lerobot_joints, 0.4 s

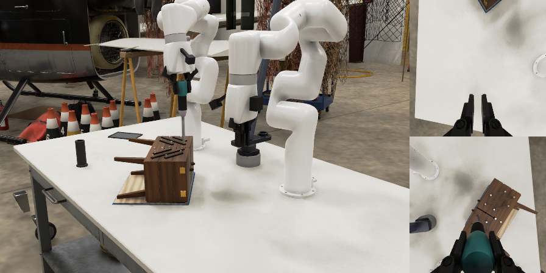R joints 8 -18 34 113 20 73 135, 332 27 363, 3 22 -97, 99 -13 0, 37. L joints -18 -26 2 133 1 73 89, 393 425 281, 1 0 -100, -96 -27 -1, 12. Camera 1191 1366 635, -56 -78 -27, -81 58 -2
{"right_j1.pos": 8.1, "right_j2.pos": -18.4, "right_j3.pos": 34.4, "right_j4.pos": 112.9, "right_j5.pos": 19.8, "right_j6.pos": 73.2, "right_j7.pos": 135.0, "right_grip.pos": 41, "left_j1.pos": -17.8, "left_j2.pos": -25.9, "left_j3.pos": 1.7, "left_j4.pos": 133.1, "left_j5.pos": 0.6, "left_j6.pos": 72.7, "left_j7.pos": 89.3, "left_grip.pos": 14}

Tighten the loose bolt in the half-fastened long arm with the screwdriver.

{"right_j1.pos": 8.2, "right_j2.pos": -18.9, "right_j3.pos": 34.2, "right_j4.pos": 114.6, "right_j5.pos": 20.3, "right_j6.pos": 72.0, "right_j7.pos": 134.3, "right_grip.pos": 30, "left_j1.pos": -17.8, "left_j2.pos": -25.9, "left_j3.pos": 1.7, "left_j4.pos": 133.1, "left_j5.pos": 0.6, "left_j6.pos": 72.7, "left_j7.pos": 89.3, "left_grip.pos": 14}
